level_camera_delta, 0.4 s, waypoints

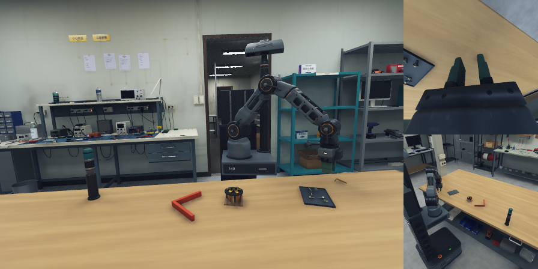R 555 310 844, 5 100 4, 77 -7 64, 28. Base. Camera 369, -1 15 99, 100 4 0

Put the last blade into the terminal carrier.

R522520511495484505500
